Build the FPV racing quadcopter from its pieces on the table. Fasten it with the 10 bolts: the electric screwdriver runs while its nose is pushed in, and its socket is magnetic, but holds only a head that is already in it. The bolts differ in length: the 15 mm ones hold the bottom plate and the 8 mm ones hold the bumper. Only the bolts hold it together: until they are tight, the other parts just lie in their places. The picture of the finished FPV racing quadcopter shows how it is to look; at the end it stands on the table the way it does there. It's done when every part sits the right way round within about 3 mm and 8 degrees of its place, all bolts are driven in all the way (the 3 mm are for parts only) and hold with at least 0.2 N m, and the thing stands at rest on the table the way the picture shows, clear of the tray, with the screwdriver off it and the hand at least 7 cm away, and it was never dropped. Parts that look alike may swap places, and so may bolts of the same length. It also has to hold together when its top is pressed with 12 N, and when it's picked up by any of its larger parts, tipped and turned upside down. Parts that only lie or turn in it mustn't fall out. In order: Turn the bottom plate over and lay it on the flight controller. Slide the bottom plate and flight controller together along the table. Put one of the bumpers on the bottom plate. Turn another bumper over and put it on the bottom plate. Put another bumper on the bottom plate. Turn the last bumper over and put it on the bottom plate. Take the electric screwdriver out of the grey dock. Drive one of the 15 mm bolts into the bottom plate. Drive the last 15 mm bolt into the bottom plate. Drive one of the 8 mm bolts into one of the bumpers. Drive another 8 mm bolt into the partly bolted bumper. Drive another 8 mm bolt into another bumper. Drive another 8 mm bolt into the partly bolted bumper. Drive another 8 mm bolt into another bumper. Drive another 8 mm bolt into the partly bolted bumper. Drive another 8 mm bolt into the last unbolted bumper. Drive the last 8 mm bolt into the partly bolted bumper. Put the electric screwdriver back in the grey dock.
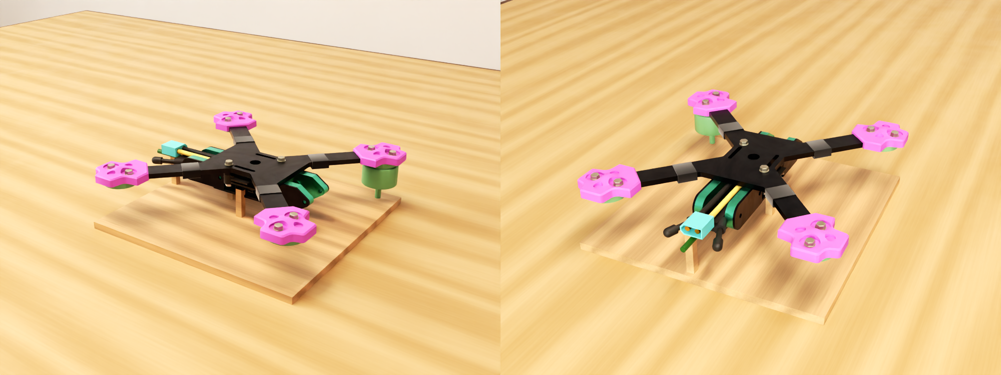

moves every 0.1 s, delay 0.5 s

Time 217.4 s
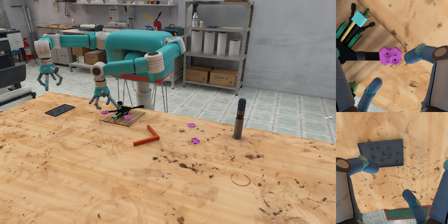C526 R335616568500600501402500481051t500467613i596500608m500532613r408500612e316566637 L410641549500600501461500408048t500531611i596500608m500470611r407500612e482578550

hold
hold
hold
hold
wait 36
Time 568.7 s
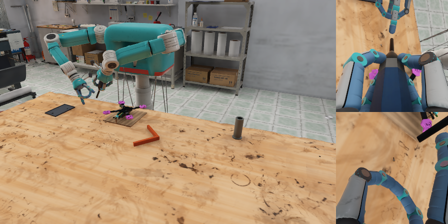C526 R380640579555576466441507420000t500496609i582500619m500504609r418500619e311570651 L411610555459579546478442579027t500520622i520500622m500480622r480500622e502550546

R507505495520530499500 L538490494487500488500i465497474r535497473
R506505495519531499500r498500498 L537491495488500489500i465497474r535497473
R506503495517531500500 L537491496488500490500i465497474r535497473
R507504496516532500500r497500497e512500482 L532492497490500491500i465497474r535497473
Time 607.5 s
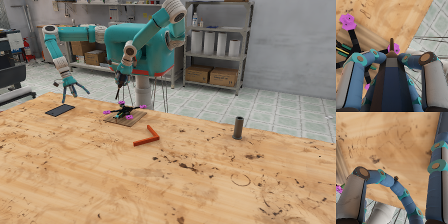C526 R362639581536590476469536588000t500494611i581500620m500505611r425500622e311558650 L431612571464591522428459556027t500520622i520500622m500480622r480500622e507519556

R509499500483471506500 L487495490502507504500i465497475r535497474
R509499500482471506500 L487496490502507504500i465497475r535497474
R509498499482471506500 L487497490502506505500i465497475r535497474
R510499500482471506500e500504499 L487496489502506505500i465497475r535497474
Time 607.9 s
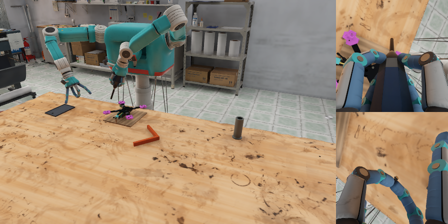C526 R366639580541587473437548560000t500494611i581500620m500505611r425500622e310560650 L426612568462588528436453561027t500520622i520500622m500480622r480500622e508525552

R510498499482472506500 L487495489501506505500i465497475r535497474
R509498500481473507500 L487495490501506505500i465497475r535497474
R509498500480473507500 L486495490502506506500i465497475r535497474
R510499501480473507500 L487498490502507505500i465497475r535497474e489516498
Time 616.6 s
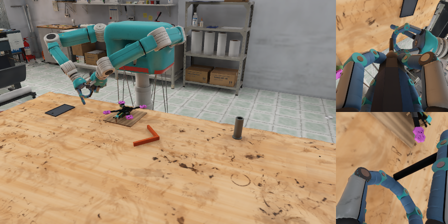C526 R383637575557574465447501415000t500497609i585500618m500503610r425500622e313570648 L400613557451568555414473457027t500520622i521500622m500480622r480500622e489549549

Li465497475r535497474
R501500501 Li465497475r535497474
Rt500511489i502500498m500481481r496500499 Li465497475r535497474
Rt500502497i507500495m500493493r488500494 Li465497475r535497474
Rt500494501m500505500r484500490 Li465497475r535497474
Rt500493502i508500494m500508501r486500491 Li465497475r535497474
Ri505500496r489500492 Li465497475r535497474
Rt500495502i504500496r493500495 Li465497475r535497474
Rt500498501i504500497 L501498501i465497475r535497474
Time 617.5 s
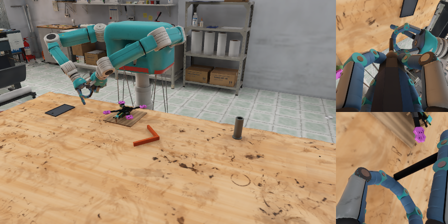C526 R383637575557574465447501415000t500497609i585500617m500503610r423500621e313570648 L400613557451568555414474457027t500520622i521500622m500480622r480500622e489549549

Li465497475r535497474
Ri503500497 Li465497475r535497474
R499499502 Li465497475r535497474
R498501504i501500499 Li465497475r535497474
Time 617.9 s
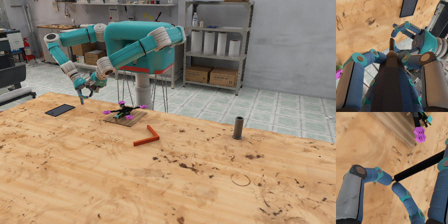C526 R383637575557574465447501415006t500490611i593500611m500510611r406500611e313570648 L399613557451568555414473457027t500520622i520500622m500480622r480500622e489549549

R496504506r499500499 Li465497475r535497474
R496505506 Li465497475r535497474
R497504505 Li465497475r535497474
Li465497475r535497474
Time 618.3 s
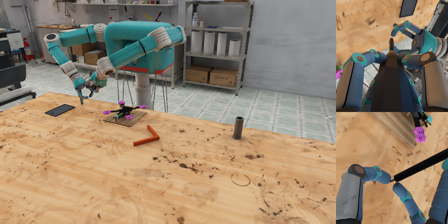C526 R383637575557574465447501415009t500488611i596500609m500511611r404500609e313570648 L400613557451567555414473457027t500520622i520500622m500480622r480500622e489549549

Li465497475r535497474
Li465497475r535497474
Li465497475r535497474
Li465497475r535497474
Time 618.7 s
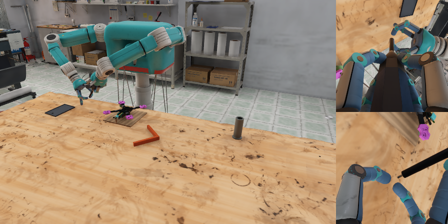C526 R382640577557574465447501415009t500488612i597500608m500511611r405500609e312571650 L400613557451567555414473456027t500520622i520500622m500480622r480500622e489549549

Li465497475r535497474
Li465497475r535497474
Li465497475r535497474
Li465497475r535497474
Li465497475r535497474
Li465497475r535497474
R500499501 Li465497475r535497474
Li465497475r535497474
Li465497475r535497474
Li465497475r535497474
Li465497475r535497474
Li465497475r535497474
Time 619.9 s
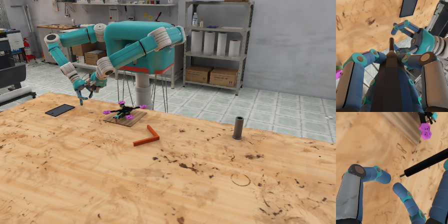C526 R381640577557574465447501415009t500488612i597500608m500511611r405500610e312571650 L400613557451567555414473456027t500520622i520500622m500480622r480500622e489549549

Li465497475r535497474
Li465497475r535497474
Li465497475r535497474
Li465497475r535497474
Li465497475r535497474
Li465497475r535497474
Li465497475r535497474
Li465497475r535497474
Li465497475r535497474
L500496497i465497475r535497474
Rt500501500m500499500 L499494492499500499500i465497475r535497474
R498501502502502500500t500503498i497500502m500497498r501500500 L500492488497500498500i465497475r535497474
R495503504504505498500t500501500i500500501m500499500r499500499 L502490486495501495500i465497475r535497474
R491504504509512496500r498500498 L505490490491501492500i465497475r535497474
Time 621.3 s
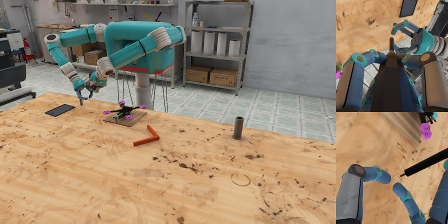C526 R381640577557574465447501415009t500488612i597500608m500511611r405500610e312571650 L400613557451567555414473456027t500520622i520500622m500480622r480500622e489549549

R489503502514518494500 L507491495488500490500i465497475r535497474
R489501500518522493500 L510491498486500488500i465497475r535497474
R489499499520525493500r497500497 L511492498485500487500i465497475r535497474
R489498499520527493500 L510494500485500487500i465497475r535497474
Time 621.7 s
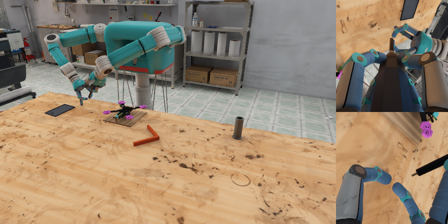C526 R381641577557575465445503416006t500490611i595500609m500510610r406500611e312571650 L400612553453570554413474457027t500520622i520500622m500480622r480500622e488548550

R489499499519528492500 L509496501485500487500i465497475r535497474
R489499498519528492500r497500497e500491496 L509498502485500487500i465497475r535497474
R489499498519528493500 L509499503485500487500i465497475r535497474
R490498498519528493500 L509501503486500488500i465497475r535497474
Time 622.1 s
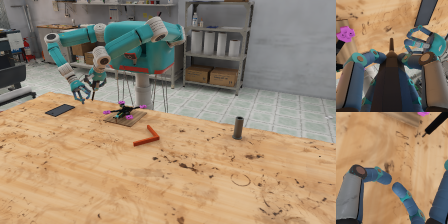C526 R375642577554578467423528442007t500490611i596500608m500510611r406500610e311570651 L404609550468587538409482462027t500520622i520500622m500480622r480500622e484535554

R489498498518528493500 L508503503487500489500i465497475r535497474e478484522
R489498498518529493500 L506505503489500491500i465497475r535497474
R489497498517529493500 L503505502492500493500i465497475r535497474
R489497498517530494500 L502504501i465497475r535497474
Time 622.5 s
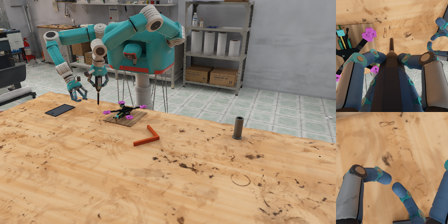C526 R370642576549581468413548489007t500490611i596500608m500510611r406500610e311566649 L408609550486597517407492465027t500520622i520500622m500480622r480500622e477524561

R488498498517530494500 L501501501i465497475r535497474
R489498498516530494500 Li465497475r535497474
R489498499515530494500 L500498501i465497475r535497474
R489497498515531494500e502490495 Li465497475r535497474
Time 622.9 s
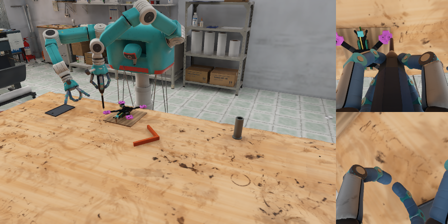C526 R366642575545584470422553532007t500490611i596500608m500510611r406500610e312564648 L410612550498600502406499465027t500520622i520500622m500480622r480500622e470519568

R489498498515531494500 Li465497475r535497474
R489498498514531495500 Li465497475r535497474
R489499499514531495500 Li465497475r535497474
R489498498513531495500 Li465497475r535497474
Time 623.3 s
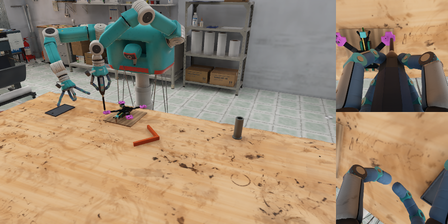C526 R361642574540587472451546574007t500490611i596500608m500510611r406500610e312561647 L411613550500600501406500465027t500520622i520500622m500480622r480500622e468520569

R489498498513531495500 Li465497475r535497474
R489498499513532496500 L501497501i465497475r535497474
R489498498512532496500 Li465497475r535497474
R489498498511532496500e503491494 Li465497475r535497474
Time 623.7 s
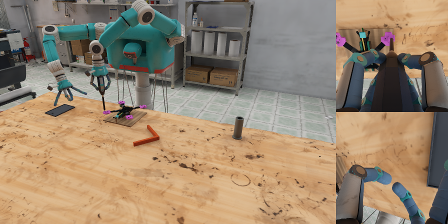C526 R355642573534590475500527596007t500490611i596500608m500510611r406500610e313557645 L410613550500600501406500465027t500520622i520500622m500480622r480500622e468520569

R489499499511533496500 Li465497475r535497474
R489498498511533496500 Li465497475r535497474
R490500499511533496500 Li465497475r535497474
R489499498510533497500 Li465497475m501536473r535497474
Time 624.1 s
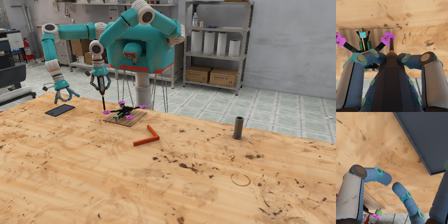C526 R350642572529593477546508588007t500490611i596500608m500510611r406500610e314555643 L411613550500600501406500465027t500520622i520500622m500480622r480500622e468520569

R489499498509533497500 Li465497475r535497474
R489500498508533497500 Li465497475r535497474
R490501498508533497500 Li465497475r535497474
R490501498508534497500e506494491 Li465497475r535497474
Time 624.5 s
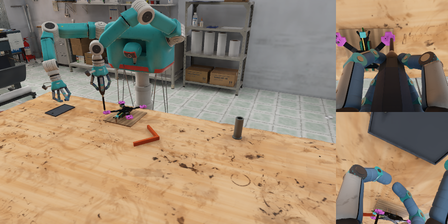C526 R345642571524595479579493561007t500490611i596500608m500510611r406500610e315552641 L411613550500600501406500465027t500520622i520500622m500480622r480500622e468519569

R489500498508534498500 Li465497475r535497474
R489500499507534498500 Li465497475r535497474
R489500498506534498500 Li465497475r535497474
R489503499506534498500 Li465497475r535497474
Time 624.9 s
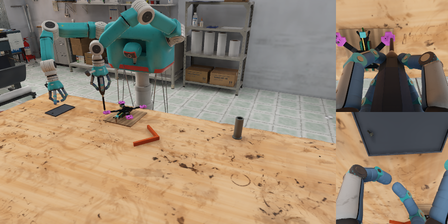C526 R340643570518596481598483508007t500490611i596500608m500510611r406500610e316550638 L411613550500600501406500465027t500520622i520500622m500480622r480500622e468519569

R489503498506534499500 Li465497475r535497474
R488504498505534499500 Li465497475r535497474
R488506499504534499500 Li465497475r535497474
R489510499504532499500 Li465497475r535497474
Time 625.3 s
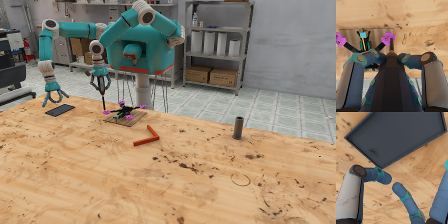C526 R335644569513598484589481457007t500490611i596500608m500510611r406500610e318548635 L411613550500600501406500465027t500520622i520500622m500480622r480500622e469520569

R490513498503529499500 Li465497475r535497474
R493513499502521500500 Li465497475r535497474
R496510499501513500500 Li465497475r535497474
R498505500500507500500 Li465497475r535497474
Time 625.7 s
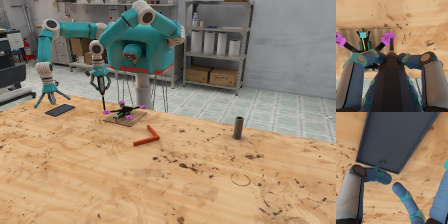C526 R330646568508599486561484422007t500490611i596500608m500510611r406500610e320547632 L411613550500600501406500465027t500520622i520500622m500480622r480500622e468520569

R499501501500502500500 Li465497475r535497474
Li465497474r535497474
Li465497474r535497474
Li465497475r535497474
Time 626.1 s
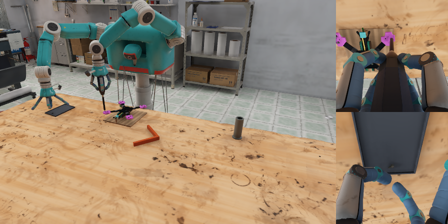C526 R326652567504599488526488404007t500490611i596500608m500510611r406500610e323551628 L411613550500600501406500465027t500520622i520500622m500480622r480500622e468520569

Li465497475r535497474
Li465497474r535497474
Li465497474r535497474
Li465497474r535497474
Li465497474r535497474
Li465497474r535497474
Li465497474r535497474
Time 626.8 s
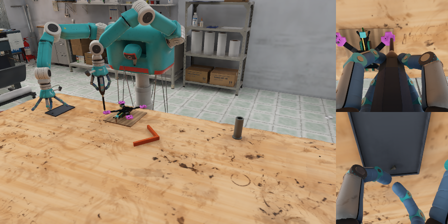C526 R326653567504599488525488404007t500490611i596500608m500510611r406500610e323551628 L411613550500600501406500465027t500520622i520500622m500480622r480500622e468520569

Li465497474r535497474
Li465497474r535497474
Li465497474r535497474
Li465497474r535497474
Li465497474r535497474
Li465497474r535497474
Li465497474r535497474
Li465497474r535497474
Li465497474r535497474
Li465497474r535497474
Li465497474r535497474
Li465497474r535497474
Li465497474r535497474
Li465497474r535497474
R501500500 L500499501i465497474r535497474
R501503500500498499500 L500502503i465497474r535497474
R501507500500495499500 L500503503i465497474r535497474
R501511501501493498500 Li465497474m501536473r535497474
R501512501501492498500 Li465497474r535497474
R500511502500494499500 L501498501i465497474m501536473r535497474
R501508501 Li465497474m501536473r535497474
R501504501 Lt500475484i465497474m501536473r535497474
R501501501 Li465497474m501536473r535497474
